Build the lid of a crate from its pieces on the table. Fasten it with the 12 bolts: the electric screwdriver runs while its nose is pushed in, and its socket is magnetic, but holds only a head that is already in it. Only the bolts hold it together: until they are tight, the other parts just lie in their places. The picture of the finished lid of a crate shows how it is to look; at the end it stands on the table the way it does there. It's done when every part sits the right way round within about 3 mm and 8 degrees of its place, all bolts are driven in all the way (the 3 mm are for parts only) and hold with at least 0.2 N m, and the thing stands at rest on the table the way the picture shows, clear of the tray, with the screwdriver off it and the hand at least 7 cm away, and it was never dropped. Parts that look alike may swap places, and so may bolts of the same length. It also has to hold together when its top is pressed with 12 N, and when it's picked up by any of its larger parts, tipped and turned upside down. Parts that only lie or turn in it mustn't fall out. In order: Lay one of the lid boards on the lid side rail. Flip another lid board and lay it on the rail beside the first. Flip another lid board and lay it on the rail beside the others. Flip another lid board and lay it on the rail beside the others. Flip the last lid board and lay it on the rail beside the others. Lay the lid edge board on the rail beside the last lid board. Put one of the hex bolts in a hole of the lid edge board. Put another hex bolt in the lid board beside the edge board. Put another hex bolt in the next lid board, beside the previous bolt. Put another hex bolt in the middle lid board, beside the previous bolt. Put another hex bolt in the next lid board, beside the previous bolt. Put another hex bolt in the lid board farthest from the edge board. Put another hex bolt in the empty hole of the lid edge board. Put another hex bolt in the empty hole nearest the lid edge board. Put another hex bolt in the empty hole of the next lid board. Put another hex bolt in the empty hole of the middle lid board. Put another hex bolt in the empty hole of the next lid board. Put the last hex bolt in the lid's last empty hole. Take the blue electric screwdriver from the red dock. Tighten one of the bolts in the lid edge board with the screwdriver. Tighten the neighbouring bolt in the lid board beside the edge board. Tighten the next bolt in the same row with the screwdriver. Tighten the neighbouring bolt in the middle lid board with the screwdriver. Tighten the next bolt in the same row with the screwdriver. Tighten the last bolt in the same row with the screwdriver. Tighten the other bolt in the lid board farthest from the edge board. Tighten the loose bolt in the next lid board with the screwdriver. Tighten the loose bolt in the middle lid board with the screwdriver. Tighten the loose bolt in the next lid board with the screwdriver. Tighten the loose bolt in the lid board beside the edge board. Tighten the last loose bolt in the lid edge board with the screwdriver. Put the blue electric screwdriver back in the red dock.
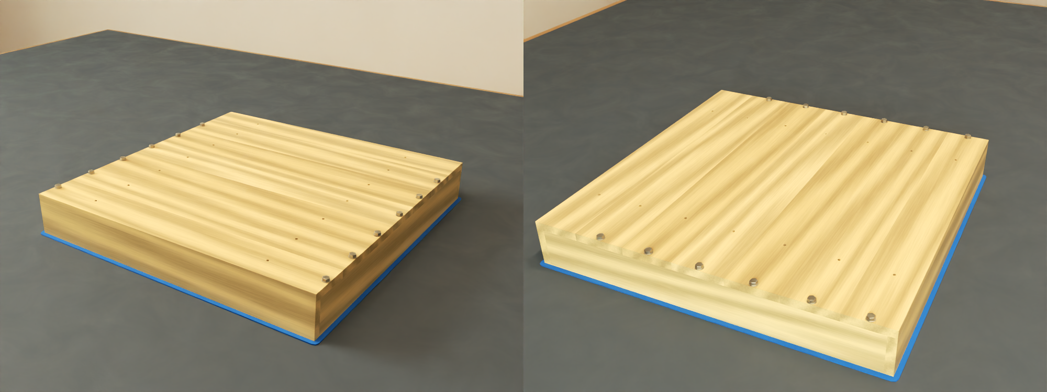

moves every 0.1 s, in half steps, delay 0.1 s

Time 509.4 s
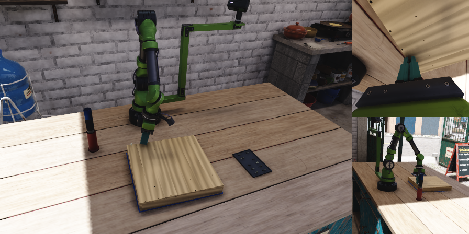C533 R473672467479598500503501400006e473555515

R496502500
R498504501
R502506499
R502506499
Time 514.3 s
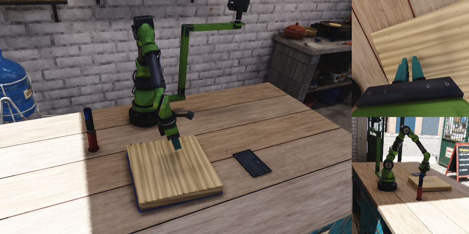C533 R513665455534594507519501402014e472558505

R604502529505494475500
R605500523505494475500
R608500515507492471500
R609500505508492468500
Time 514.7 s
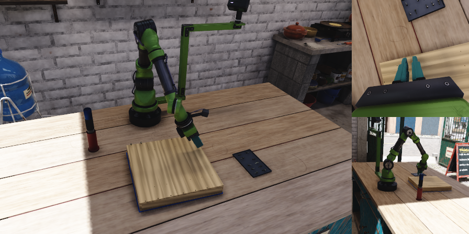C533 R536665460551585513524500403014e474561499

R607502497511492465500e500550423
R605508494510490463500
R604514492510490463500
R601522494511492465500
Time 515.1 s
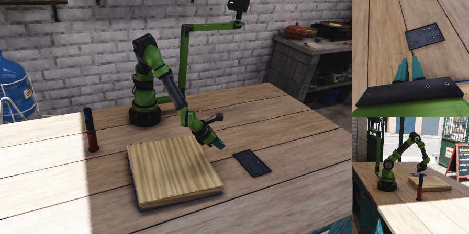C533 R559667460570568523531500405014e475571483

R592530494513492468500
R576534494511494474500
R559534496508496480500
R535528497504498486500
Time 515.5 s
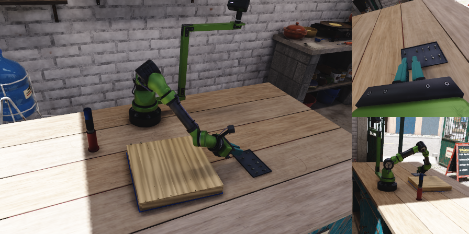C533 R578673458581549532536501407014e479590468

R516518500502498492500
R504510500
hold
R500502500
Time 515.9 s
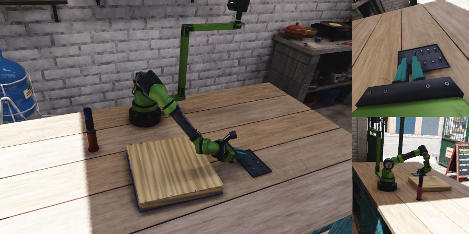C533 R581676458583544534538500407014e481599464

hold
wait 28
R506500494
R513500486
R521502475
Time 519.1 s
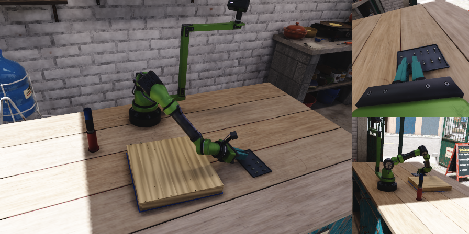C533 R582676457583544534538500407014e481599463

R529502464
R526504468
R516508480
R509512491
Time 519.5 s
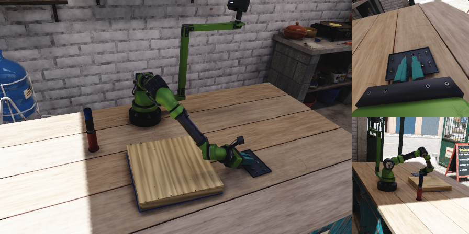C533 R587677451583544534538500407014e487603463

R503514496
R499514498
R499512498
R499508498
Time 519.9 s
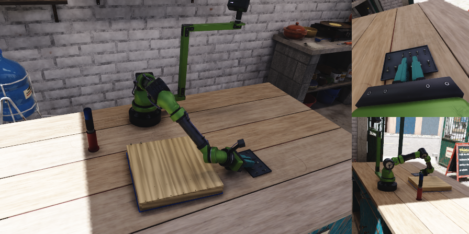C533 R588680450583544534538500407014e488606463

R500506500
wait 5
R500502500500500500486
hold
hold
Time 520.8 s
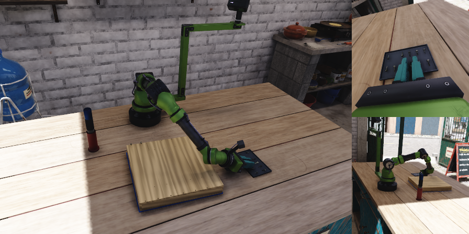C533 R588681450583544534538500407014e488607462

hold
hold
hold
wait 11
R498498501499500503500
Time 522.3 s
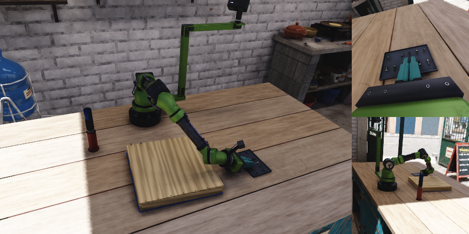C533 R588681450583544534537500407006e488607462

R495490503
R486476503500500504500
R472464503499502512500
R452456507499506519500
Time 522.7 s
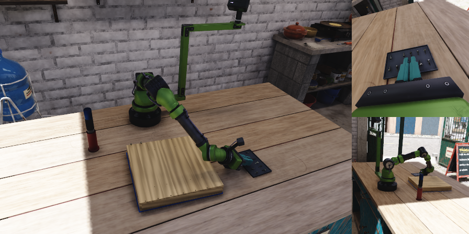C533 R586677450582547533537501407006e488603463

R434452512500508525500
R418458516501510531500
R408468519499512537500
R399478520500514538500
